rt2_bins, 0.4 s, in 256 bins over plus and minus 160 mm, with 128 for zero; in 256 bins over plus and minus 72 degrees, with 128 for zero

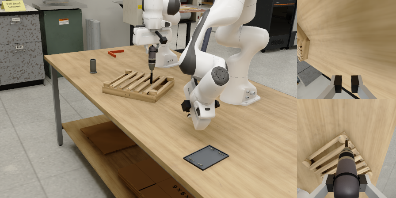R 466 184 271, 0 1 -100, 100 0 0, 35. L 486 523 85, -7 -62 -78, 20 76 -62, 14. Camera 1286 1488 658, -49 -79 -38, -86 52 3

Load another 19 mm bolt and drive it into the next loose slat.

0 128 128 128 128 128 128 255 134 192 118 163 107 69 210
